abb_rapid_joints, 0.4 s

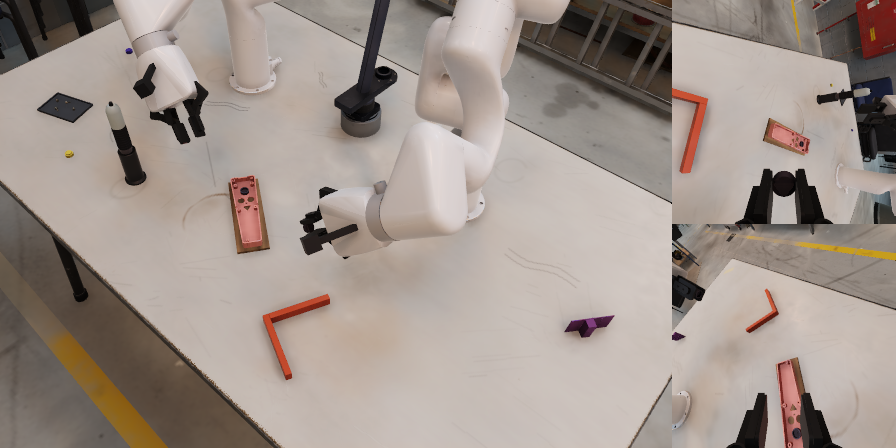R joints 68 -20 -40 145 52 25 -50, 446 -62 233, 21 69 -69, 62 -64 -45, 28. L joints -22 -9 2 137 54 74 -54, 456 286 228, 14 -77 -62, -21 -64 74, 18. Camera 933 750 1001, -49 -43 -76, -67 74 1
T_ROB_R: MoveAbsJ [68.2,-20.0,-39.5,145.2,51.6,24.6,-50.3], vmax, fine, tool0;
T_ROB_R: g_MoveTo 27.6;
T_ROB_L: MoveAbsJ [-21.6,-8.8,2.1,136.7,53.8,73.9,-54.3], vmax, fine, tool0;
T_ROB_L: g_MoveTo 18.5;

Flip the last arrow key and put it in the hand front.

T_ROB_R: MoveAbsJ [72.0,-22.0,-48.2,142.7,70.1,29.0,-40.9], vmax, fine, tool0;
T_ROB_L: MoveAbsJ [-15.7,-8.7,3.9,140.0,72.6,77.5,-77.6], vmax, fine, tool0;
T_ROB_L: g_MoveTo 8.8;
